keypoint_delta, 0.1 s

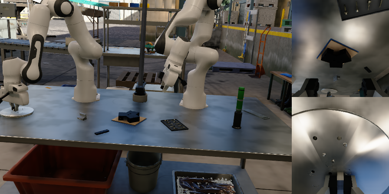R -714 521 1536, 0 100 -1, -88 0 48, 8. L 109 362 1496, -34 94 -3, 10 0 -99, 58. Camera 1309, 1 27 96, 100 -4 0

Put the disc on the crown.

R500498500493499504506499497
